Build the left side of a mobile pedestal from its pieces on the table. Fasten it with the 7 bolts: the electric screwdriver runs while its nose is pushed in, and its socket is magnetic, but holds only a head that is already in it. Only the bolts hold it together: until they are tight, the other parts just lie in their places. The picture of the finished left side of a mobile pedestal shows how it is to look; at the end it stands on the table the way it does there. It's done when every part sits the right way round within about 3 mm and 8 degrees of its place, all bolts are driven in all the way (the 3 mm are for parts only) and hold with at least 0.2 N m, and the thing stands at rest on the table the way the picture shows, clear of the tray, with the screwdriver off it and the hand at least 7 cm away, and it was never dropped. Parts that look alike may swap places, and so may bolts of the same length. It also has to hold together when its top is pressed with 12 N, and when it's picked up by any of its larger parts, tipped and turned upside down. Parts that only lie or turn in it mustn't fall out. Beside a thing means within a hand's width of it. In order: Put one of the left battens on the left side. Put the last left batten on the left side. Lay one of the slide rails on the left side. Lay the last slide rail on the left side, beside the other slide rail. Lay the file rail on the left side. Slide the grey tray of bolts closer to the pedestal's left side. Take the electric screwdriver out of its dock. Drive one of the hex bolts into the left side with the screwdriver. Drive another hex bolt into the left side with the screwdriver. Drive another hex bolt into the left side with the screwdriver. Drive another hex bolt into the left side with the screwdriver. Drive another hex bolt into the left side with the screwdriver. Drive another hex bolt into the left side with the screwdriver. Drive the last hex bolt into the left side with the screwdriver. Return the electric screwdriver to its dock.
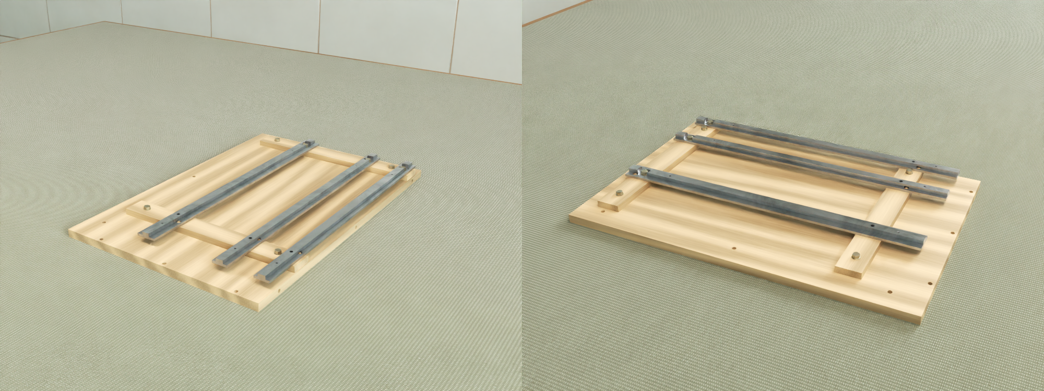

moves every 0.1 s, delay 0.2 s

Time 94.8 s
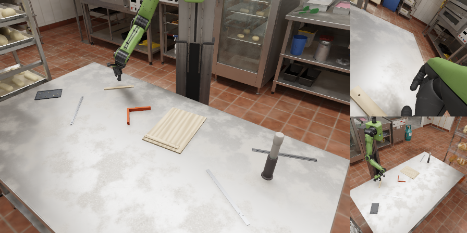C537 R405703616495600503464495593019t517523606i517571608m506543574r490540566e446627650

R504496489501508502500
R503497493501505501500
hold
hold
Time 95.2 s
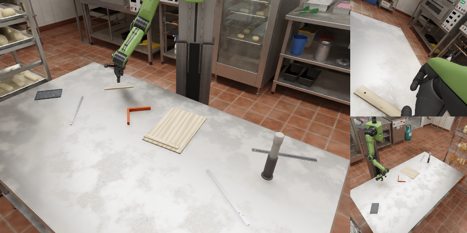C537 R407701610492600505479494598019t517523606i517571608m506543574r490540566e446627643

R500500501500500500500
hold
R500500500
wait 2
R500504500
R500510500e500510500
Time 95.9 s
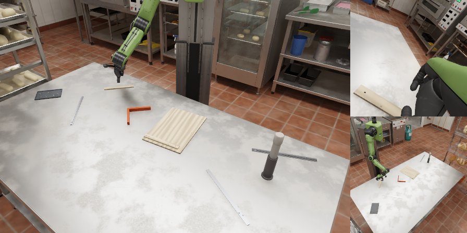C537 R407701610492600505480493598019t517523606i517571608m506543574r490540566e446627643

R501513500e500516501
R500511499
hold
hold
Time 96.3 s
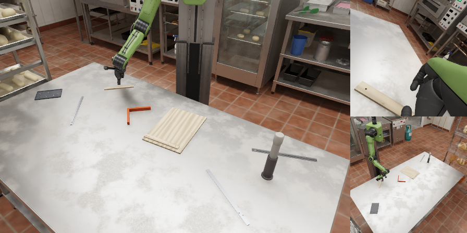C537 R407705610493600505480494598019t517523606i517571608m506543574r490540566e446631642

R501500500
hold
hold
hold
hold
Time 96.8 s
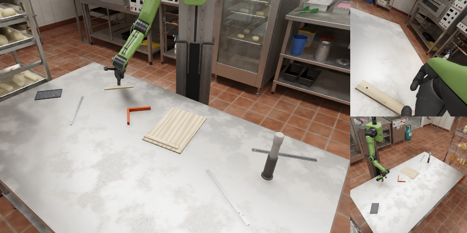C537 R407706610493600505480494598019t517523606i517571608m506543574r490540566e447630642

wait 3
R500501500
R500505500
R500510500499500500500
R500514500499501499500
R499515499
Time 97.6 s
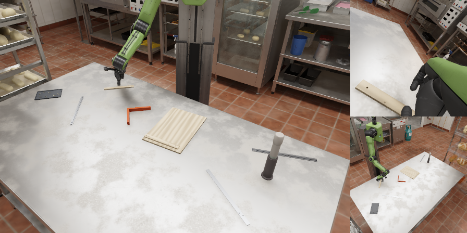C537 R407707610493600504480494598019t517523606i517571608m506543574r490540566e447630641

R499514499499501499500
R500512500e501503495
R500510500499500500500
R500508500499500500500
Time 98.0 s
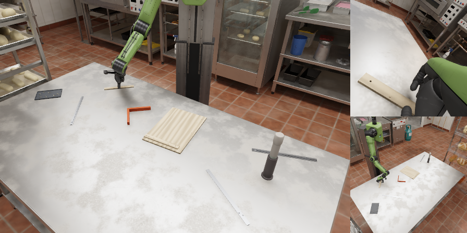C537 R407713610495600503481496598019t517523606i517571608m506543574r490540566e447630637

R500506500
R500506501
R500503500500500500500
hold
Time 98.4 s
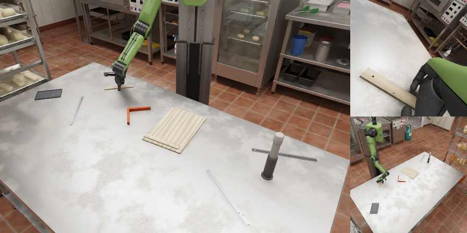C537 R407716610495600502481497598019t517523606i517571608m506543574r490540566e447631636

hold
Rt500499501
Rt501498501
Rt501504501i501495500
hold
Ri501495500
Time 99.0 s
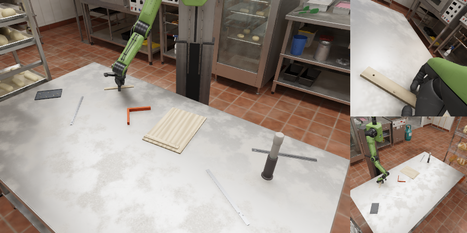C537 R407716610495600502481497598018t516524606i517571608m506543574r490540566e447631636

Ri500495500
Ri500495500
Rt501502500i500495500
Rt501504500i501495500
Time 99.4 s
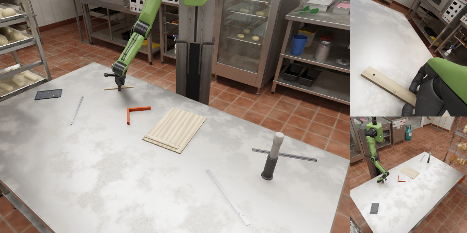C537 R407716609495600501481498598012t517527606i518564608m506543574r490540566e447630636

Rt501504500i501495500
Rt500501500i500499499
Rt500503499i500497498m500500498r500500499
Rt501505498i501495497m500500497r500500497
Ri501494497m500500497
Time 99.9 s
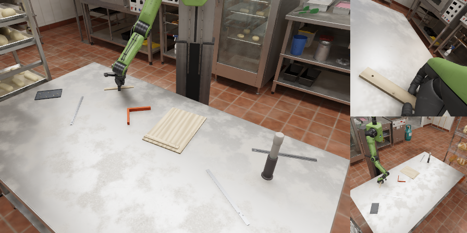C537 R407716609495600501481498598009t517529606i518561608m507543574r490540566e447631636

Rm500500497r500500497
Rt500504498m500500497r500500497
Rm500500497
Rm500500497r500501497
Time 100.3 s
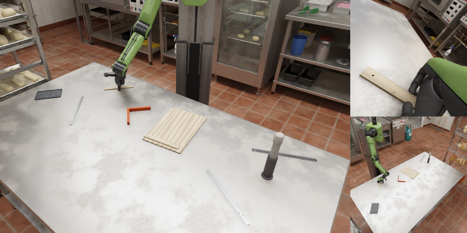C537 R407716609495600501481498598008t517530606i518562608m507544570r490541562e447631636

Rm500500497r500501497
Rm500500497
Rm500500497r500501497
hold
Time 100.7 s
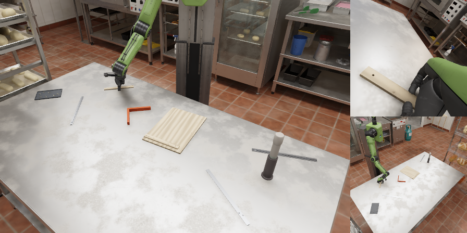C537 R407716609495600501481498598008t517530606i518562608m507544566r490541558e447631636

Rm500501498
Rr500501499
Rm500501499
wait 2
R500500503
R500497502
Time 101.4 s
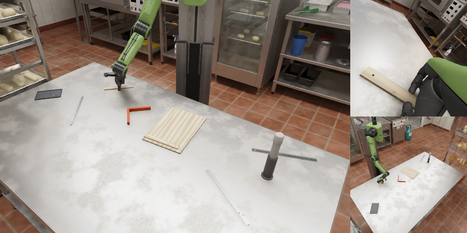C537 R407716609495600501481498598008t517530606i518562608m507545563r490543555e447631636

R500494502
R499490500501500501500
R500486499501500501500
R500483499501499501500
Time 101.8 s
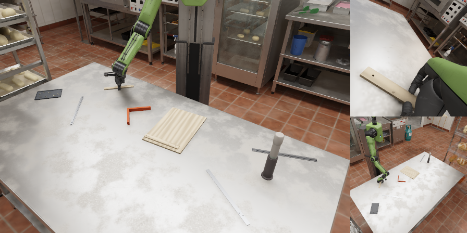C537 R407715610495600502481497598008t518530607i518562608m507545563r490543555e447631638

R499479500502499501500
R499476500502499502500
R500476501502499502500
R501478501
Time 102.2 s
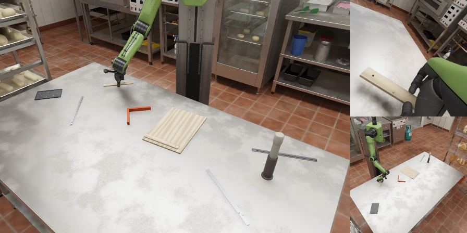C537 R406707609493600504480494598008t518530607i518562608m507545563r490543555e446631642

R501482501501499501500
R501487500501500501500
R501493500
R500497500
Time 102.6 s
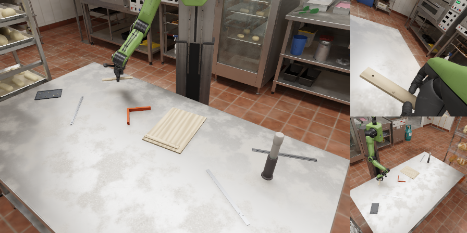C537 R407699610490599506479492597008t518530607i518562608m507545563r490543555e445631645

hold
hold
hold
Rt499504497
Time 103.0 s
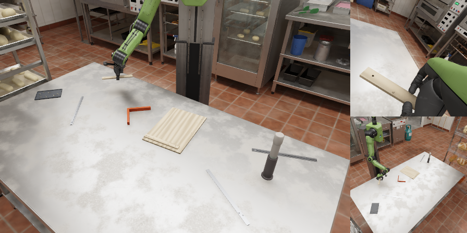C537 R407697610490599507479491597008t518530607i518562608m507545563r490543555e445631646

hold
R501500499 B500500503
R502499497499499499500 B500500510
R504499493499498499500 B500500520
R506498489498498498500 B500500529
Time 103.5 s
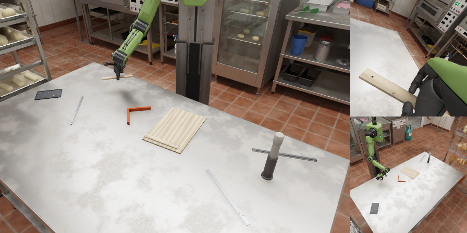C537 R407697608490599506478492597008t517530607i518562608m507545563r490543555e445631645

R507497487498497497500 B500500538
R507497487498497497500 B500500545
R507498488498497498500 B500500553
R507498490498498498500 B500500559
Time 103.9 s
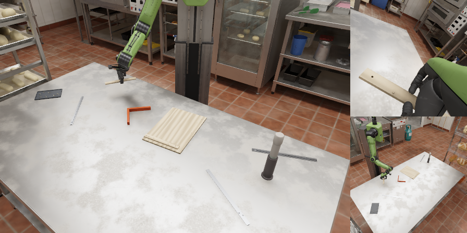C537 R417696591493600502464496593008t517530607i518562608m507545563r490543555e449631634

R508498490498498498500 B500500566
R508498491499498497500 B500500571
R508499492499498497500i501494498 B500500576
R507499494499498498500 B500500580
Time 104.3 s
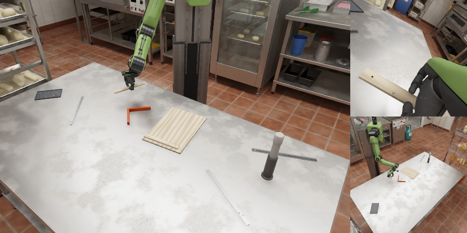C537 R436696568497600499445499583008t517530607i518562608m507545563r490543555e458632618

R506499496499498498500 B500500583
R505499497t500503497i502493497 B500500585
R504499498499499499500 B500500586
R503500499i501493497 B500500585
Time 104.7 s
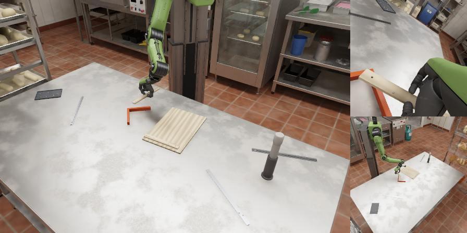C537 R464695548500600498425502566008t517531606i518562608m507545563r490543555e472632602

B500500584
R500500500 B500500582
R498500501 B500500580
R497500501500501501500 B500500576
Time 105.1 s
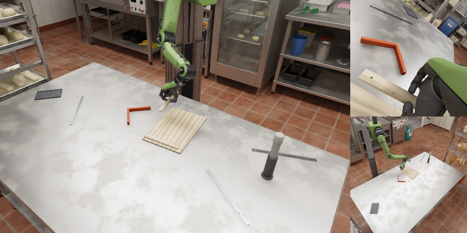C537 R495695536502600497411503545008t517531606i518562609m507545563r490543555e489632591

R495500501 B500500572
R494500501500501502500 B500500566
R491501501500502502500 B500500559
R490501501499502502500 B500500552
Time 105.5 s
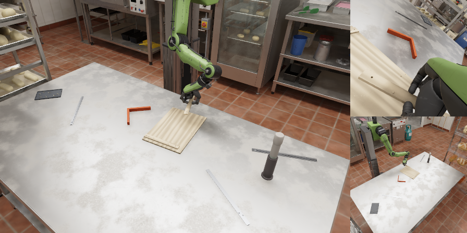C537 R521695532500600498404501526008t517531606i518562609m507545563r490543555e504632584

R489501500499502502500 B500500545
R488501500499502503500 B500500537
R487501500499503503500 B500500528
R486502500499503503500 B500500519
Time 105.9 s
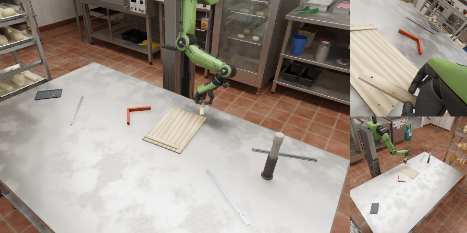C537 R535696531497600496401498516008t517531606i518562609m507545563r490543555e513631581

R485502499498503503500 B500500510
R485502499498503503500
R487502499499502503500
R491501500499502502500
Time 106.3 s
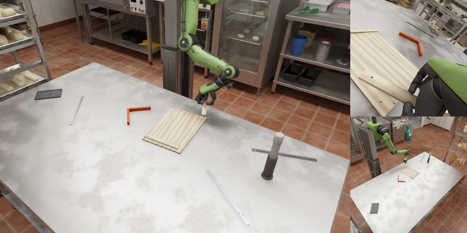C537 R533697531492600494402494517008t517531606i518562609m507545563r490543555e513631581

R496501500
R498500501
hold
hold
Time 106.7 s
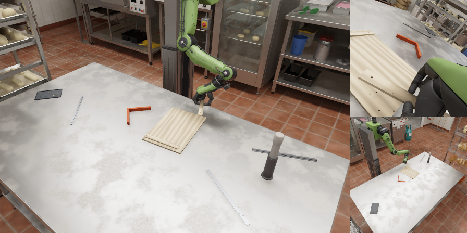C537 R531697531490599493402492519008t517531606i518562609m507545563r490543555e512631581

R500500500
hold
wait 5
R498500500500499500500
R496500499500497500500
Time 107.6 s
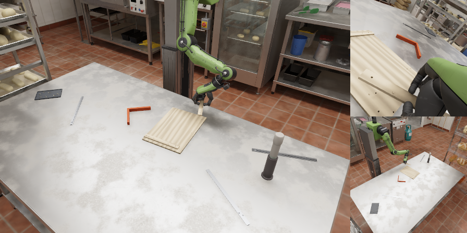C537 R530697531490599493402492519008t517531606i518562609m507545563r490543555e512631581

R495499499500496500500
R496499499500496499500
R496499498500496500500
R494499498500496500500
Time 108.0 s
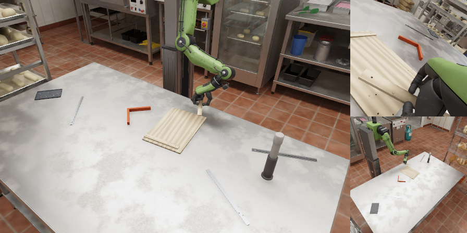C537 R529697531491599493401492514008t517531606i518562609m507545563r490543555e509631581

R493498498500495500500
R493498498500493499500
R491499498501492499500
R490499497501490499500
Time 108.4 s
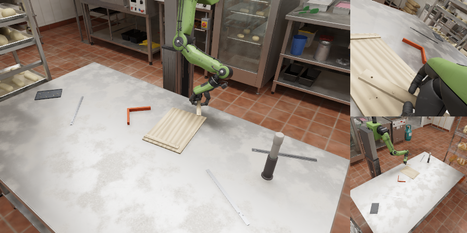C537 R526697530492599492400493506008t517531606i518562609m507545563r490543555e505631582

R488499497500489499500
R487499497500487499500
R487499497501486499500
R488499497501485499500
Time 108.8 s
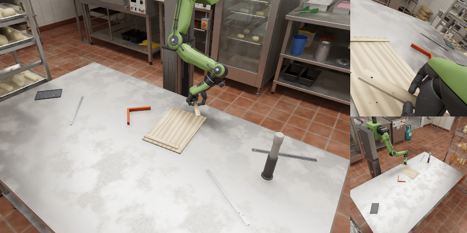C537 R521696529495600492401494490008t517531606i518562609m507545563r490543555e497629583

R489499497501485499500
R489499498500485499500
R490499498500485499500
R490500499501485500500
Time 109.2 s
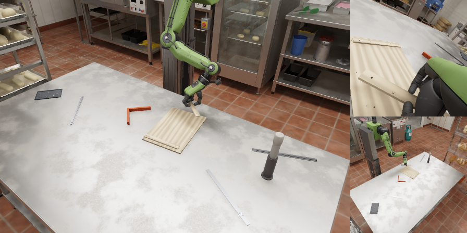C537 R517696527498600492405495469008t517531606i518562609m507545563r490543555e488627584

R491500498501485500500
R492500499500485499500
R492500499500485499500
R492500500501485500500
